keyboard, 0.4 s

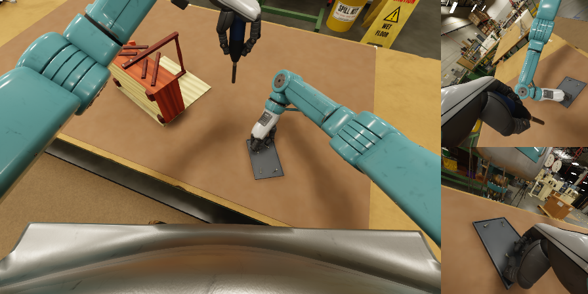R 149 598 311, 15 97 -21, -81 0 -58, 5, tips 18 32 106, 18 61 107, 7 44 74. L 45 297 421, 3 100 5, -100 3 1, 25, tips 18 -18 124, 25 -58 125, 6 -57 125. Base. Camera 1356, 0 89 46, 100 0 0

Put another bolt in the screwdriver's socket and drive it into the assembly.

R> d4 w3 z2 thumb -1 -1 0 index -1 1 1 L> x15
